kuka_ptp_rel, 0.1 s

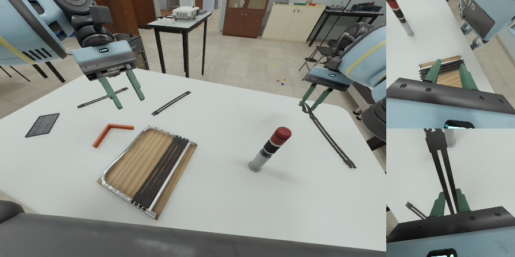R joints 124 22 -89 12 -81 116 -152, 618 -387 190, -33 24 -91, 58 81 0, 27. L joints 139 45 -97 88 148 -98 91, 449 182 306, -53 -48 -70, -67 74 0, 44. Torso joints 362. Base. Head 5 50. Camera 207 6 499, 64 5 -76, 8 -100 0

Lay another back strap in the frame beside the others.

R: PTP_REL {A1 -0.14, A2 -1.27, A3 -4.20, A4 -1.98, A5 5.11, A6 0.52, A7 0.99}
R: GRIP(21.2)
L: PTP_REL {A1 -1.38, A2 0.21, A3 -0.09, A4 -0.05, A5 1.18, A6 2.20, A7 0.72}
L: GRIP(48.1)
SET_torso({t1 4.1})
